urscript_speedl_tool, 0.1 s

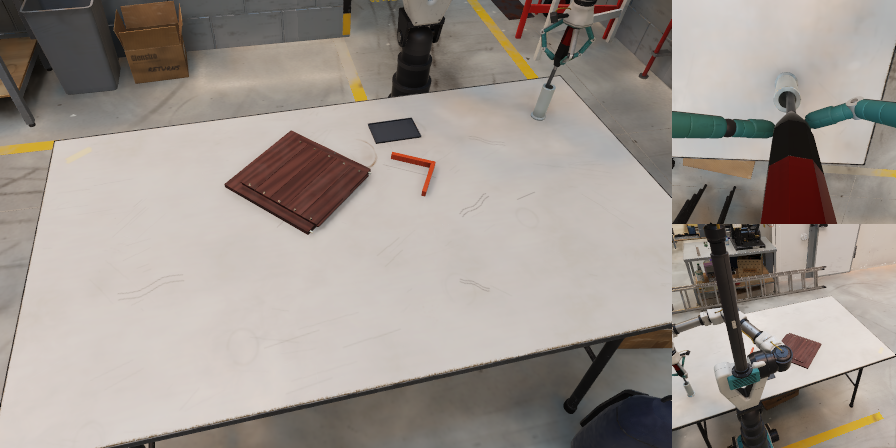R 680 843 1358, 0 100 0, 25 0 97, 26, tips 0 -15 166, 24 14 171, -13 8 166. Base. Camera 1783, 1 76 66, 100 -1 0

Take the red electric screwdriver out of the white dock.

speedl(in_tool([0.008, -0.004, -0.100, 0.00, 0.00, 0.00]), a=5)
rq_move(238)
set_thumb([0.000, 0.000, 0.000])
set_index([0.000, 0.000, 0.000])
set_middle([0.000, 0.000, 0.000])
set_base([0.000, 0.000, 0.00])
